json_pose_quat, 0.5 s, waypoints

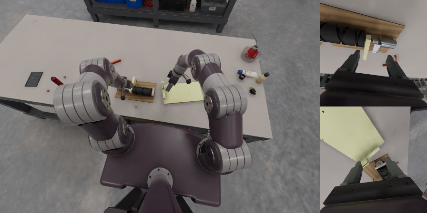R 499 24 142, -14 28 -95, -95 22 21, 69. L 459 325 136, 46 12 -88, -8 99 9, 76. Base. Camera 0 10 922, 39 6 -92, 16 -99 0
{"right": {"position": [0.499, 0.024, 0.142], "rotation": [0.030, -0.606, 0.779, 0.158], "gripper": 0.069}, "left": {"position": [0.459, 0.325, 0.136], "rotation": [0.237, -0.026, 0.970, 0.054], "gripper": 0.076}, "base": [0.000, 0.000, 0.000]}

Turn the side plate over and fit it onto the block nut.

{"right": {"position": [0.518, 0.054, 0.140], "rotation": [0.094, -0.337, 0.935, 0.063], "gripper": 0.045}, "left": {"position": [0.487, 0.242, 0.141], "rotation": [0.471, 0.066, 0.878, -0.055], "gripper": 0.062}}
